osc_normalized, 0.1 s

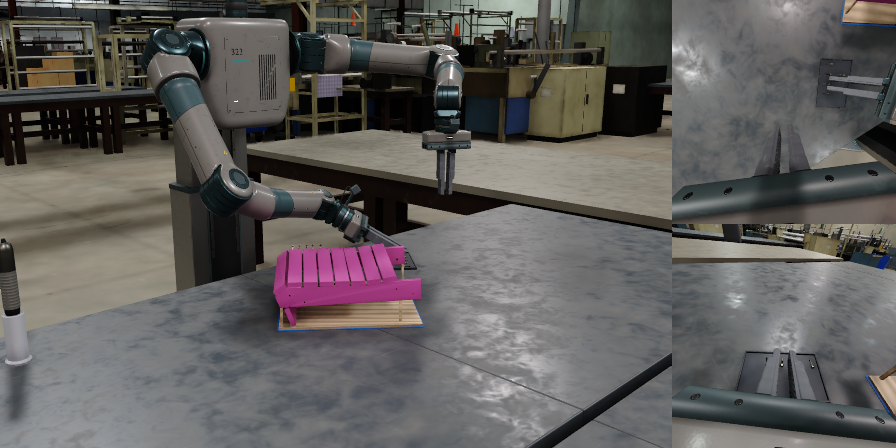R 493 212 31, 63 59 -50, 69 -73 0, 15. L 505 379 180, 0 0 -100, -48 -88 0, 12. Base. Camera 1766 -1172 582, -72 65 -24, 67 74 -1

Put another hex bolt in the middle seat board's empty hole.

[0.000, 0.000, -0.013, 0.000, 0.000, 0.000, 0.77, 0.000, 0.000, 0.000, 0.000, 0.000, 0.000, 0.81, 0.000, 0.000, 0.000]
